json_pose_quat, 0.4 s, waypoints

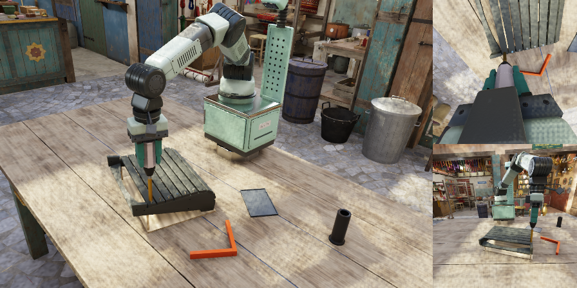R 574 175 250, 0 -3 -100, -95 30 0, 35. Camera 998 838 713, -63 -62 -47, -71 70 5
{"arm": {"position": [0.574, 0.175, 0.250], "rotation": [0.009, 0.592, -0.806, 0.009], "gripper": 0.035}}

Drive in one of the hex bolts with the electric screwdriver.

{"arm": {"position": [0.576, 0.178, 0.250], "rotation": [0.010, 0.566, -0.824, 0.008], "gripper": 0.000}}
